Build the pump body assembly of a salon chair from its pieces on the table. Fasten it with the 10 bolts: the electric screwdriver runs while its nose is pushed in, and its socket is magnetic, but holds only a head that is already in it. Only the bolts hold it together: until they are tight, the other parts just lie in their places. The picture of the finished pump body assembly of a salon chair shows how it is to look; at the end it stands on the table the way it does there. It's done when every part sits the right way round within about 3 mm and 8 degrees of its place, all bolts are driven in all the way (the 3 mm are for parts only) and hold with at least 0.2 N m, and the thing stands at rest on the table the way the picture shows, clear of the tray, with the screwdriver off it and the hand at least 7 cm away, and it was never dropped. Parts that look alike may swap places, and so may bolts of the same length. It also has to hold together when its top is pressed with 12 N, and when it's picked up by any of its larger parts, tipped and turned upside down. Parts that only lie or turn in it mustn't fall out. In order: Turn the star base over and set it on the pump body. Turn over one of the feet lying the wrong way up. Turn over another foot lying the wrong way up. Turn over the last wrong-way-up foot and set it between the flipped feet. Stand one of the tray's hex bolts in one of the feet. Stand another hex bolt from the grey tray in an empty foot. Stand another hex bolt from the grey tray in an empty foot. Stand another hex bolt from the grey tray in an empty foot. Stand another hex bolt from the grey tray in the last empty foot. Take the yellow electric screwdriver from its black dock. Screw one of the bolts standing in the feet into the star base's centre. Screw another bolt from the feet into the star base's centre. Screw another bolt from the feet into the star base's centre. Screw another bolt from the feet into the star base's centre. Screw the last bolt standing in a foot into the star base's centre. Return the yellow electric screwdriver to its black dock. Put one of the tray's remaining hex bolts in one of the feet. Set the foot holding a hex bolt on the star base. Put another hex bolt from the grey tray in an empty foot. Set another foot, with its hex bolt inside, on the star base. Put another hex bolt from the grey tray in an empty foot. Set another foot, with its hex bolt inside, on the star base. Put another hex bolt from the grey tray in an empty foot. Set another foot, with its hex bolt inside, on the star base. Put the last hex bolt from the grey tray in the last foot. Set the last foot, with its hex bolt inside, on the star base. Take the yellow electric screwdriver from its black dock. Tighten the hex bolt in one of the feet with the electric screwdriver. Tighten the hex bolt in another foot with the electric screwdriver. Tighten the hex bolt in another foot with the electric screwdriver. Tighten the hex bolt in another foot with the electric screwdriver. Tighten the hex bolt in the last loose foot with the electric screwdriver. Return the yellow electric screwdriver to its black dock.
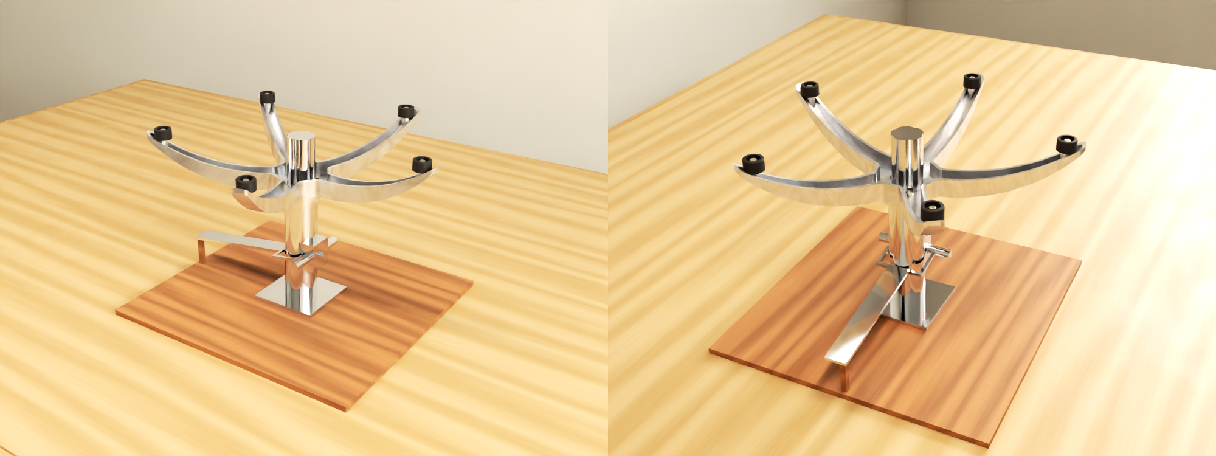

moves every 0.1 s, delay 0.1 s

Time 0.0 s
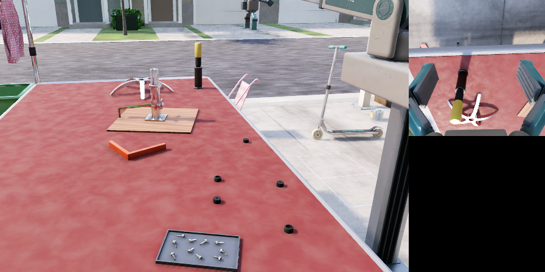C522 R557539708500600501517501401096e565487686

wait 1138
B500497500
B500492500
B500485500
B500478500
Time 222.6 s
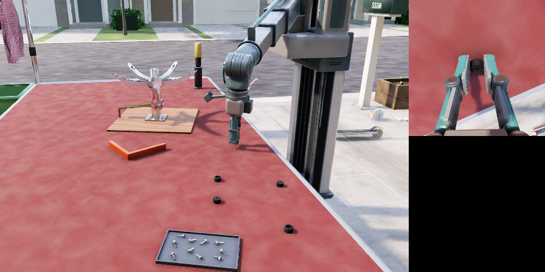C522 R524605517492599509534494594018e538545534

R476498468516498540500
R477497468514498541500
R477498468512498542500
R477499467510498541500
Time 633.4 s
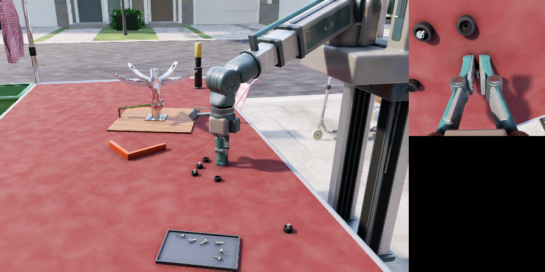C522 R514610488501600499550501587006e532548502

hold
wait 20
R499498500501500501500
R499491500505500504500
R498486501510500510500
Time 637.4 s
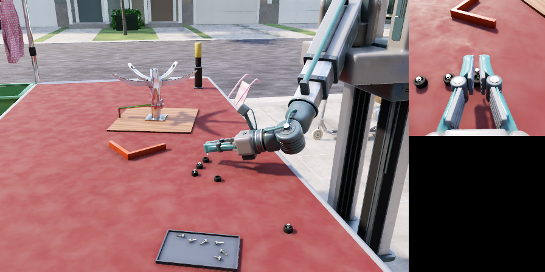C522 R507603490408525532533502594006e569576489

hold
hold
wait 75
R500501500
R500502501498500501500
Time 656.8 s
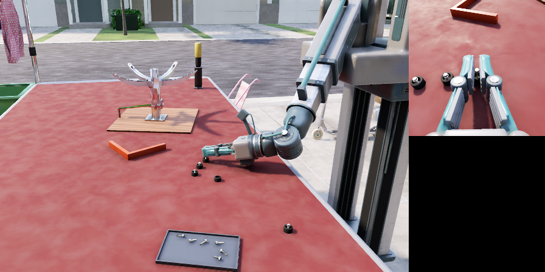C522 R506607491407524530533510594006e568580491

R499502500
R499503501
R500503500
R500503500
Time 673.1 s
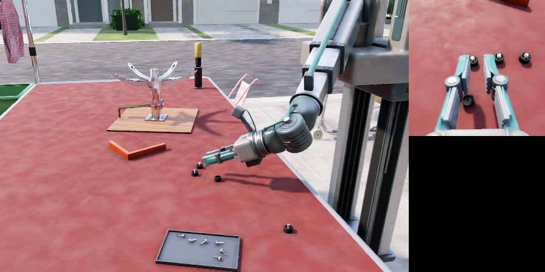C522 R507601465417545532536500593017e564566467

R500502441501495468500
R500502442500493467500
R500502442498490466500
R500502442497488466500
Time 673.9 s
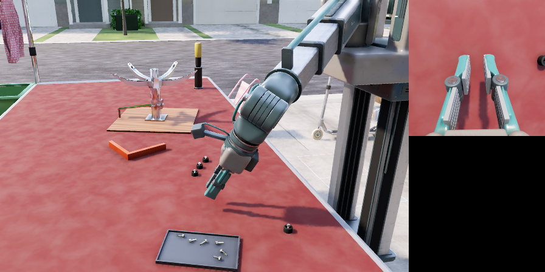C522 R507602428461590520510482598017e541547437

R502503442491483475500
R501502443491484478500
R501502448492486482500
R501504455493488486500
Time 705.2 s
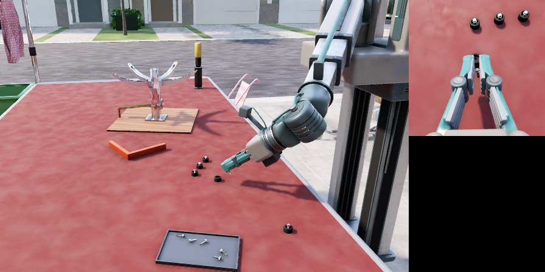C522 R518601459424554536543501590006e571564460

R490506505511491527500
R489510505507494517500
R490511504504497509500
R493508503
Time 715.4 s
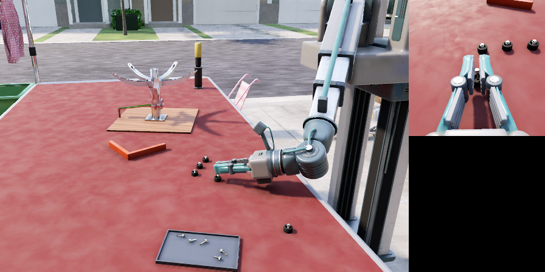C522 R514606461408524530533507594006e574580463

R500503500497500501500
R500502500
hold
hold
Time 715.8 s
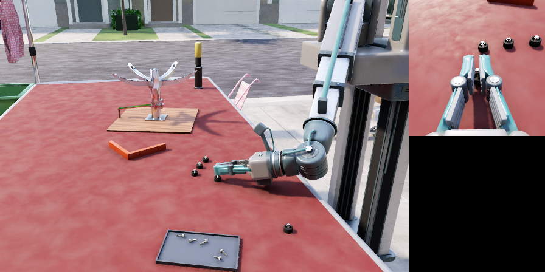C522 R514607461408524530533510594006e574581464

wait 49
R500501500
R500502500
hold
R499502500
R499502500
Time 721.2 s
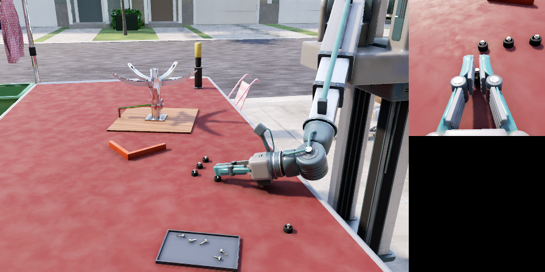C522 R514607461408524530533510594006e574581464

R499502501
R499502501
R499502501
R500502500
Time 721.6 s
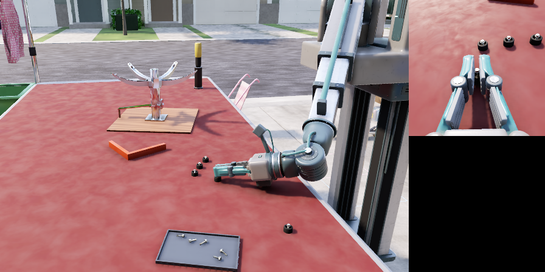C522 R514608462408524530533510594006e573582464

R500503500
hold
hold
hold
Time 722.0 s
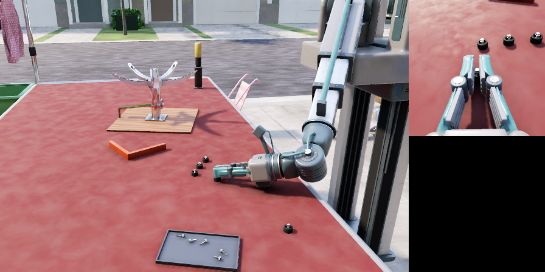C522 R514609462408524530533510594006e573582464

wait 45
R500500499500500500514
hold
hold
R500500500
hold
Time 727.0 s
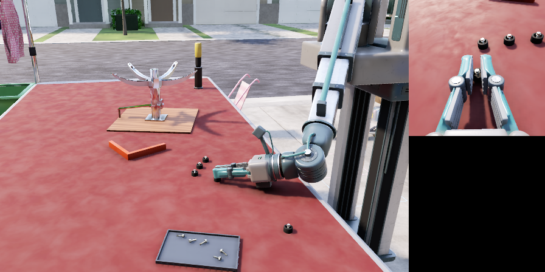C522 R514609461408524530533510594016e573582464

hold
hold
R501498500
R502496499
R504491498
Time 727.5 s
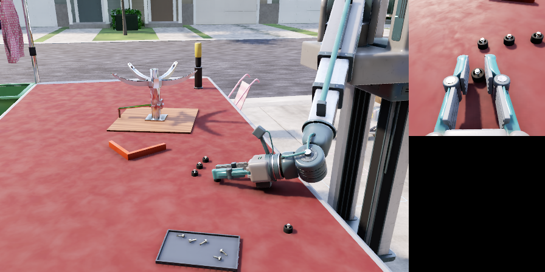C522 R514609462408524530533510594020e573582464

R506488498
R506489498
hold
hold
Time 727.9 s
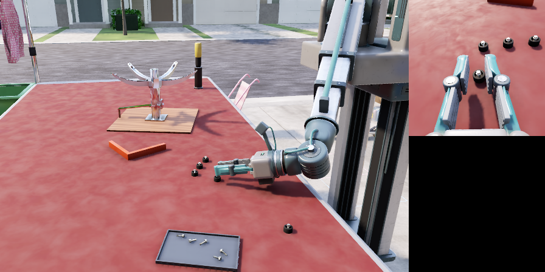C522 R515605461408524529533510594020e575579463

hold
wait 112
R500496502
R499487505499501500500
R499478513499502500536
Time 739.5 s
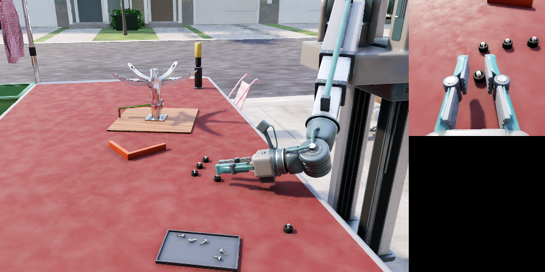C522 R516605461408524530533510594020e575579463

R497470526498504499500
R497467540497506499500
R496466552495508498500
R496466558495510497500
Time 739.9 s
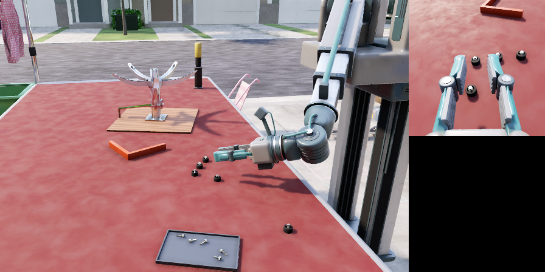C522 R515597467409525532536512593034e574571469

R496467561494512497500
R496468562494513497500
R496468562493513497500
R496468562493514497500
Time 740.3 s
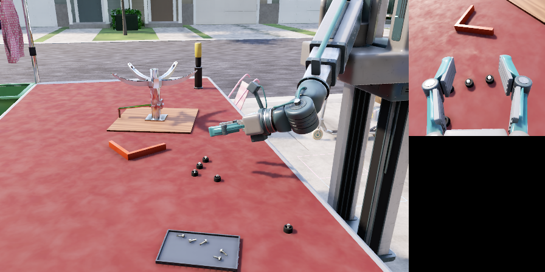C522 R513585488415532542549517586056e571555486

R496469561492514497500
R496470560491515497500
R496471560490516497500
R494473558489517497500
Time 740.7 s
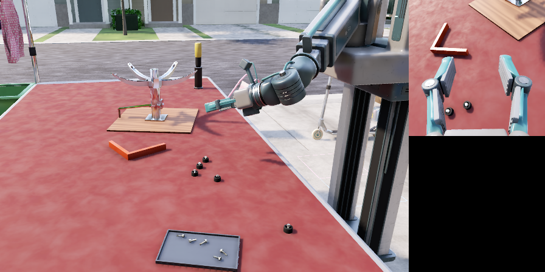C522 R511575508424539551562522575056e566543499

R488476553489518497500
R483478548489518497500
R479480546489518497500
R479481549488519498500
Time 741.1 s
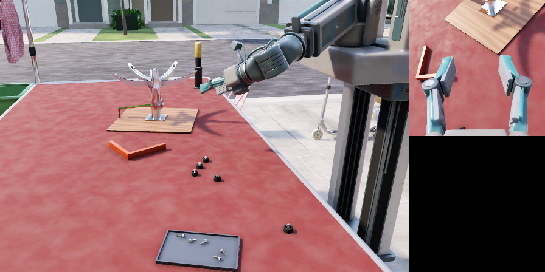C522 R507567524436549560576528559056e557532509

R481482554488519498500
R485483559488520498500
R489484562488520498500
R493486565488521499500
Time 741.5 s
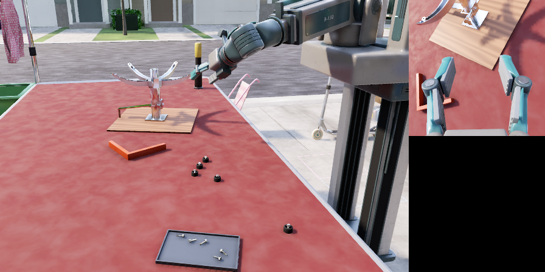C522 R501562539449558564586531540056e548526518

R494489567488521499500
R495492568489521498500
R495494569489521498500
R497496569489521498500
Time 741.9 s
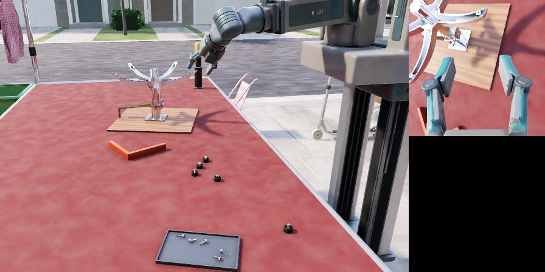C522 R498558562468569565594533512056e537517538

R501497571489521499500
R506498572489520499500
R511499571489520499500
R515499569488520499500
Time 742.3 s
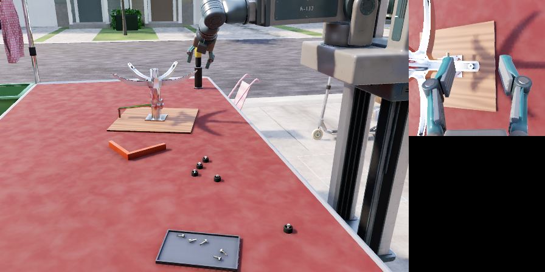C522 R497557582482576562594531489056e531513553

R518499566488520499500
R516498564488519500500
R510499562489519500500
R503499561489518501500
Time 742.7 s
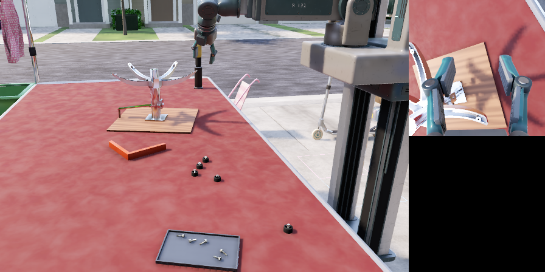C522 R502556604495585553590527465056e529509574

R497499561489518501500
R495498560489517502500
R496498561490516502500
R497497561490516503500
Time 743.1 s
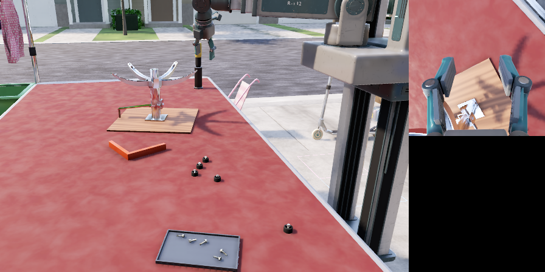C522 R501556623504591542580522445056e523506595

R497497561490515503500
R497496562490514503500
R497495562490513503500
R497494563491513504500
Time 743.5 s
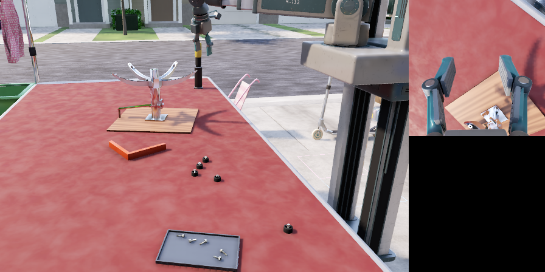C522 R500555645507596529568516428056e517503622

R496494562491512504500
R496494562492512504500
R495495563492511504500
R494494564493510504500
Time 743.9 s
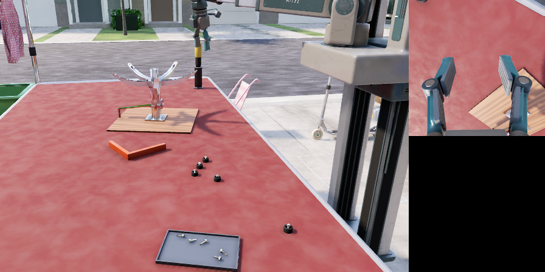C522 R498553665507598518557511419056e515500645

R494494564493510504500
R494493564494509504500
R494494564494509504500
R494495564495508504500
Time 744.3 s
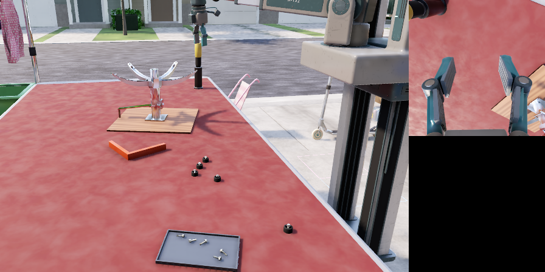C522 R496551685504600509547506412056e512498667

R495496562495507504500
R495497557496506503500
R497498550497505502500
R497501541497504502500
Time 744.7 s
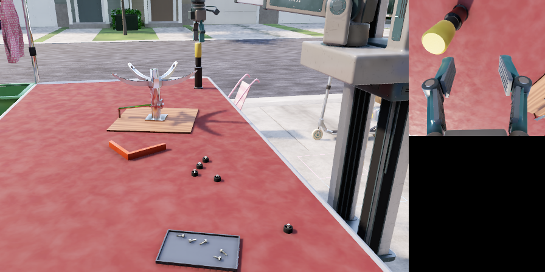C522 R494550704501600503540503409056e511496688

R498505531498503501500
R498507521
R499506512499501500500
hold
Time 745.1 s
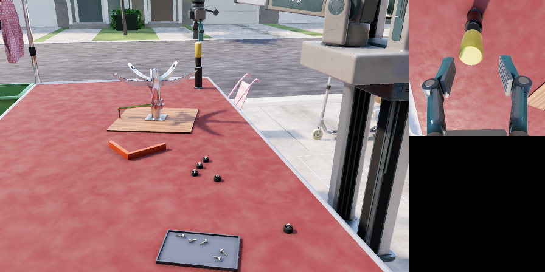C522 R493551714500600501537501407056e510497696

hold
R500500500
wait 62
R500502500
R501507501500501499500
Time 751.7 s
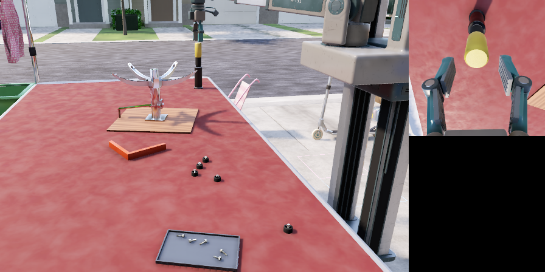C522 R493551715500600500537500407056e510498697

R501514501501501498500
R501521500
R500526500
R500527500
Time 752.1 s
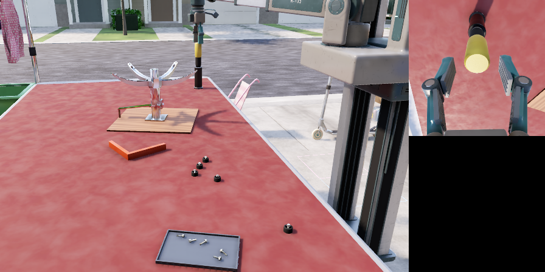C522 R493556715501600501536500407056e509503697

R500526501
R501526501
R501523501
R501519501
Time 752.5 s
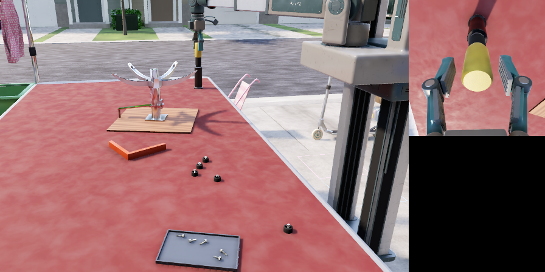C522 R493563715501600501536500407056e509508697

R501514500
R501509500
R501505500
hold
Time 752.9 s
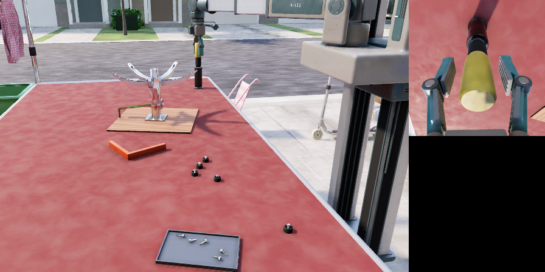C522 R494569716501600501536500407056e509513697

hold
R500500500500500500464
hold
hold
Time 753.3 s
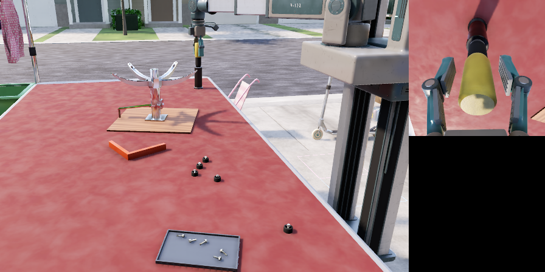C522 R494569716501600501536501407056e510513697

hold
hold
hold
hold
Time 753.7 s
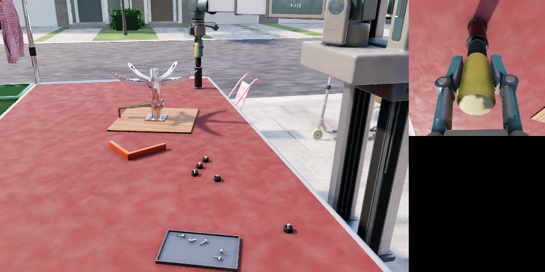C522 R494569716501600501536500407034e510513697

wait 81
R500499500
R500496500
R500491500
R500483499
R500474499
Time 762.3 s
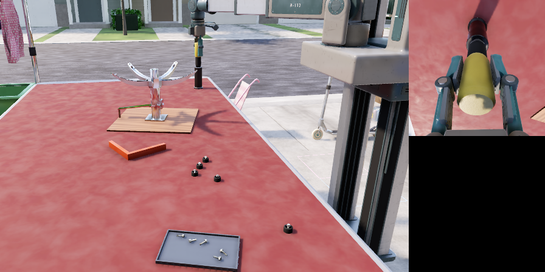C522 R494568716501600501536500407034e510512697

R500463500
R500456500
R501451500
R501452498
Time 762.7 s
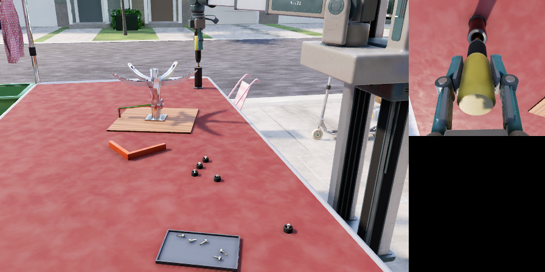C522 R494559715501600501536501407034e510504697

R502457494
R504466484499499500500
R508476468499498500500
R512485453500497500500
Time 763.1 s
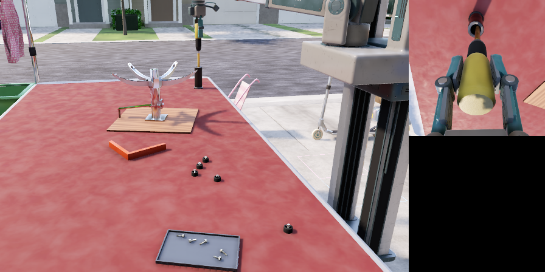C522 R494544713501600502537501407034e511490693

R516491438498497500500
R515496436499496500500
R515500434499496500500
R516502433499495500500
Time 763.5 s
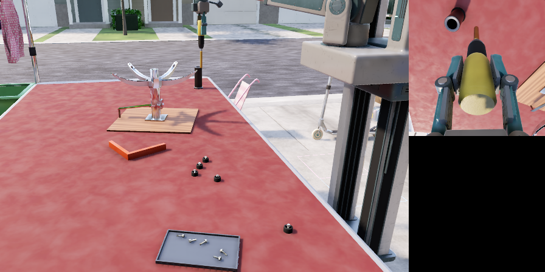C522 R498541698501600501540501408034e515489680

R516503432500495500500
R516503432500494500500
R516503432500494500500
R516504432499493500500
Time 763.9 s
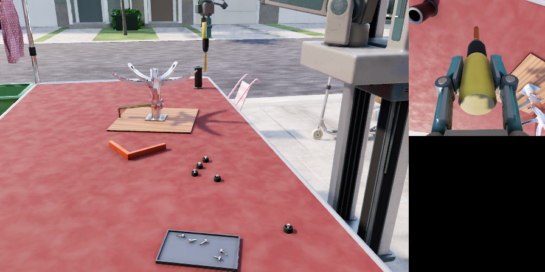C522 R504542674501600501545501411034e523491655

R516504432499493500500
R514504431499493500500
R512504432500493500500
R511504432500493500500
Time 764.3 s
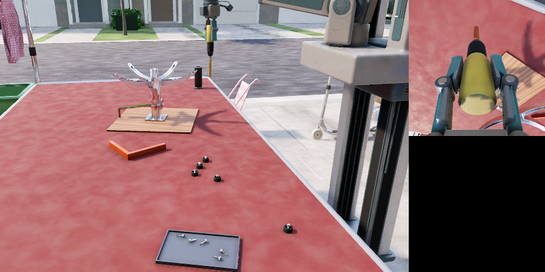C522 R509544652501600501552500415034e529492636

R510504431499492500500
R510504430499492500500
R509503430499492500500
R505503431499492501500
